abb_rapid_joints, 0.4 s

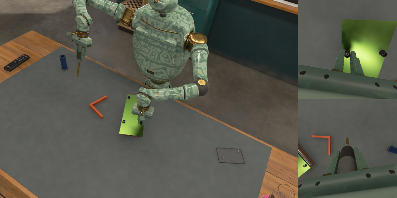R joints 143 66 -124 121 120 -91 79, 471 -315 1047, 30 0 -95, -1 -100 0, 33. L joints 87 33 -88 87 111 -102 100, 544 175 859, 0 0 -100, 26 -97 0, 15. Torso joints 282. Base. Camera 1312 567 1930, -63 -30 -71, -51 85 9
T_ROB_R: MoveAbsJ [143.1,66.0,-124.2,121.3,120.3,-90.8,78.8], vmax, fine, tool0;
T_ROB_R: g_MoveTo 33.0;
T_ROB_L: MoveAbsJ [86.8,33.4,-87.7,86.6,111.4,-101.7,100.0], vmax, fine, tool0;
T_ROB_L: g_MoveTo 15.4;
Set_torso [282.3];
Set_base [0.0,0.0,0.0];

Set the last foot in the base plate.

T_ROB_R: MoveAbsJ [143.2,66.0,-124.2,121.3,120.4,-90.9,78.9], vmax, fine, tool0;
T_ROB_R: g_MoveTo 23.4;
T_ROB_L: MoveAbsJ [85.8,33.4,-87.9,86.7,110.4,-101.0,99.7], vmax, fine, tool0;
T_ROB_L: g_MoveTo 12.2;
